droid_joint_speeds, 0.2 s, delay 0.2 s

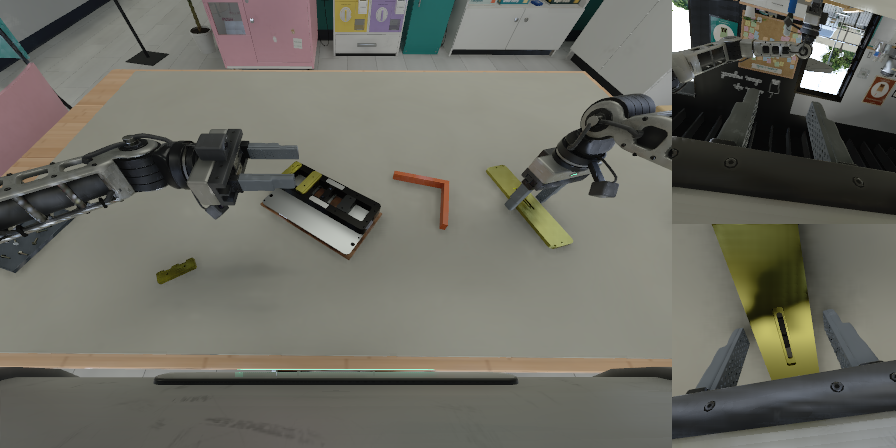R joints 65 65 -78 79 -98 77 -2, 459 -439 14, 0 0 -100, -26 97 0, 74. L joints 51 63 -72 112 -13 42 77, 374 69 200, 0 -100 0, 100 0 0, 48. Torso joints 351. Base. Head 0 57. Camera 110 0 451, 55 0 -84, 0 -100 0

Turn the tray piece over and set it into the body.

[0.00, 0.00, 0.00, 0.00, 0.00, 0.00, 0.05, 0.60, 0.00, 0.00, 0.00, 0.00, 0.00, 0.00, 0.00, 0.56, 0.000, 0.000, 0.000, 0.00, 0.00, 0.00]
